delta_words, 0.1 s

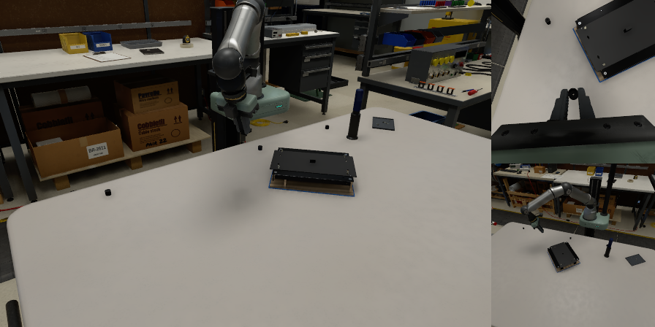R -4 383 976, 18 92 35, 85 3 -53, 15. Base. Camera 576, 0 46 89, 100 -1 0

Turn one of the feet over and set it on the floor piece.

R right 45 down 15 near 15 tipaway 11 cw 14 tipright 9 close 15
